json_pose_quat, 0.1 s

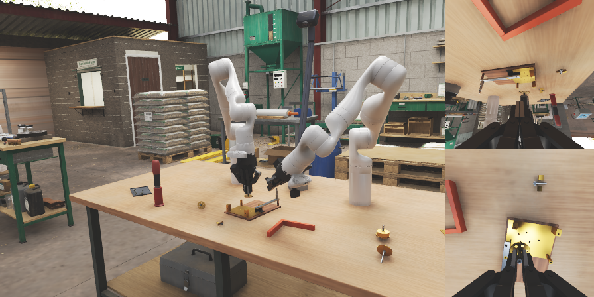R 444 6 881, -1 2 -100, 4 -100 -2, 7. L 475 141 916, -26 -72 -64, 94 -34 0, 0. Camera 1568 829 1297, -75 -63 -18, -64 77 -5
{"right": {"position": [0.444, 0.006, 0.881], "rotation": [0.011, -1.000, -0.019, 0.005], "gripper": 0.007}, "left": {"position": [0.475, 0.141, 0.916], "rotation": [0.245, 0.740, 0.522, -0.346], "gripper": 0.000}}

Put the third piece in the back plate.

{"right": {"gripper": 0.000}, "left": {"position": [0.474, 0.175, 0.926], "rotation": [0.165, 0.784, 0.550, -0.237]}}
